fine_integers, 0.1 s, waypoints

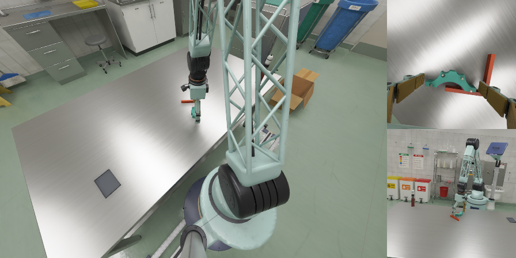R 526 -129 21, 1 0 -100, 89 -46 1, 166. Base. Head -30 56. Camera 42 174 666, 48 -28 -83, -50 -86 0
52647,-12948,2106,26776,16375,103,16589,0,0,0,-5268,9778

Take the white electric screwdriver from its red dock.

52624,-12940,3483,26721,16312,15,16585,-1,69,-5,-5188,9774
